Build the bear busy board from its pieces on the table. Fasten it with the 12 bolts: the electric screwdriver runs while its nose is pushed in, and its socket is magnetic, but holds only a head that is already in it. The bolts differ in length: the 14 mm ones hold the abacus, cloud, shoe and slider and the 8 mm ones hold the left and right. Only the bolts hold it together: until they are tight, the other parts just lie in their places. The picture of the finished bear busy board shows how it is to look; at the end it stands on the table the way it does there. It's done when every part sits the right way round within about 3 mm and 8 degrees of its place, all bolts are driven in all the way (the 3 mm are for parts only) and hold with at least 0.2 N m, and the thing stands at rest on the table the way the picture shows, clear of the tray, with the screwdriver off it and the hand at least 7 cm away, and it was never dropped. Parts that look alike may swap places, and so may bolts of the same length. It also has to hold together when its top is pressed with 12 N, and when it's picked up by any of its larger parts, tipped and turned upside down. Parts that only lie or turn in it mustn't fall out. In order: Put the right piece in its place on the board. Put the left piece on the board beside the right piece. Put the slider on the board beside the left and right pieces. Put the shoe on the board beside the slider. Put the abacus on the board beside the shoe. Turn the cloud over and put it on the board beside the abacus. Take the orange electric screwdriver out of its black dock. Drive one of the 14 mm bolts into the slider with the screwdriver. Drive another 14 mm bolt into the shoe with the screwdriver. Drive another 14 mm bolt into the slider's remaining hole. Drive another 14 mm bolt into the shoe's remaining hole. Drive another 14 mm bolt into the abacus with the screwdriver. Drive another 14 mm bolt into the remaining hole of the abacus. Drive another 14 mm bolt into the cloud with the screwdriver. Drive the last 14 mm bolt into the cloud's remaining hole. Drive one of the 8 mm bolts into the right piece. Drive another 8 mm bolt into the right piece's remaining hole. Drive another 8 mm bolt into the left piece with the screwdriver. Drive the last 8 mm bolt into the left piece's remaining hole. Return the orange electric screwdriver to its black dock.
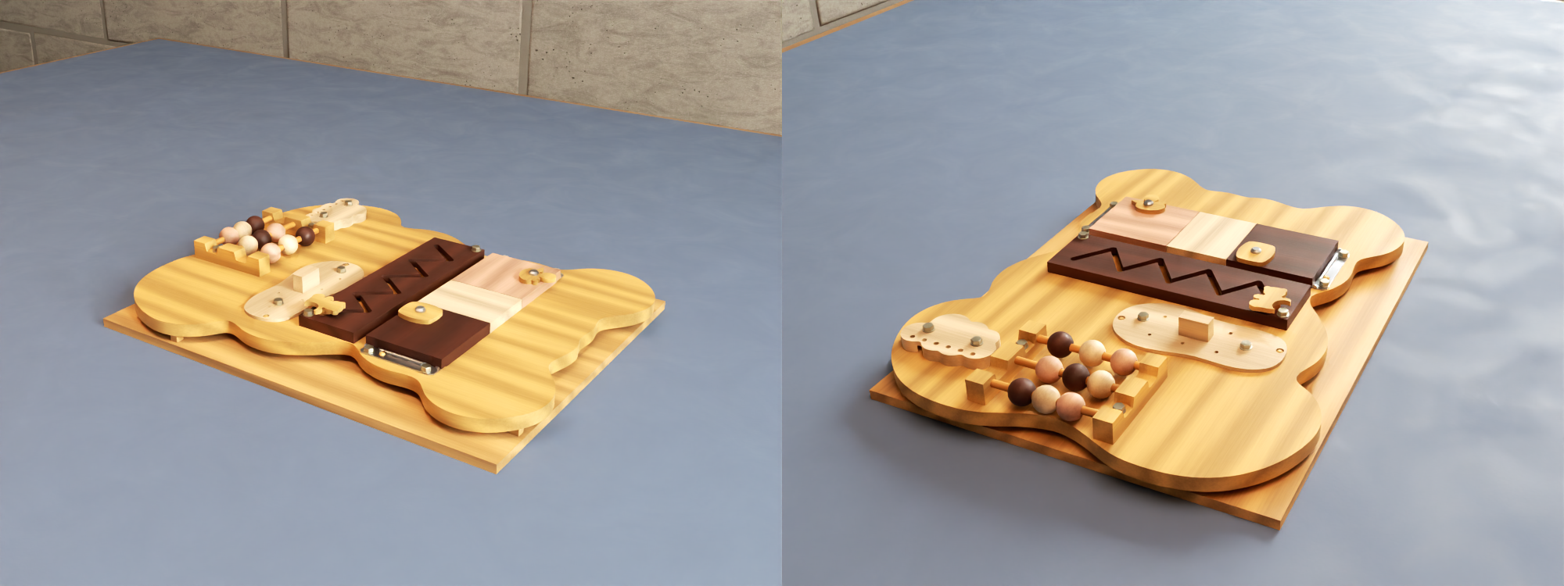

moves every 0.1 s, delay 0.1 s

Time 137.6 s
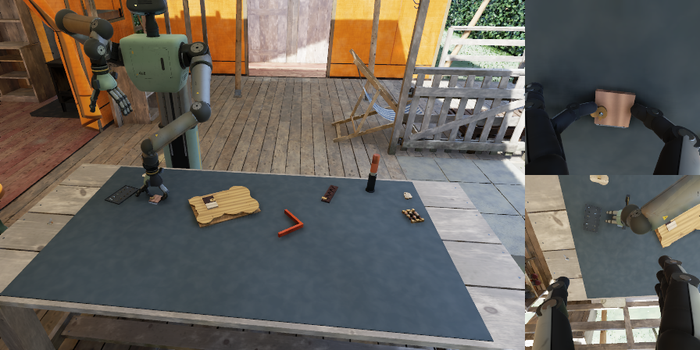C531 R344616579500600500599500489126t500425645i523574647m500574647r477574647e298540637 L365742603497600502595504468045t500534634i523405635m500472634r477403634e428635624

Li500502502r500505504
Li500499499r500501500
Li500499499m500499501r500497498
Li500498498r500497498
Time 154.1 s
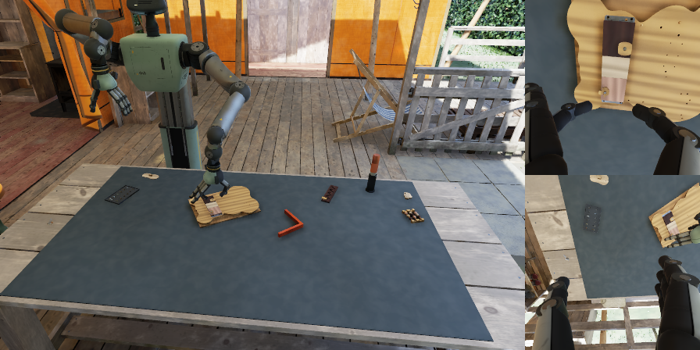C531 R345616579500600500599500489126t500425645i523574647m500574647r477574647e297540636 L443719570493600498591507540054t500537633i523400632m500465636r477397629e474616634

hold
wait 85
B500502500
B500507500
B500514500
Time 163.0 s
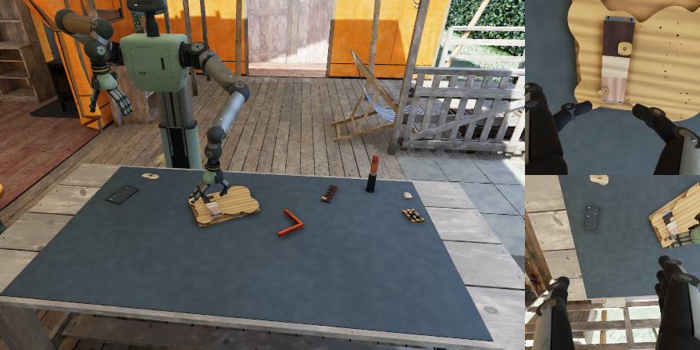C531 R345616578500600500599500489126t500425645i523574647m500574647r477574647e299540636 L443719570493600498591507540054t500537633i523400632m500465636r477397629e475616634

B500520500
B500525500
B500531500
B500536500
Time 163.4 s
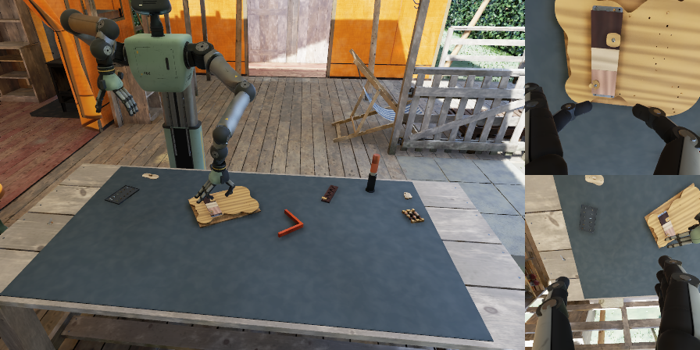C531 R354616577500600500599500489126t500425645i523574647m500574647r477574647e310540635 L453719569493600498591507540054t500537633i523400632m500465636r477397629e486616632

B500541500
B500545500
B501549500
B501553500
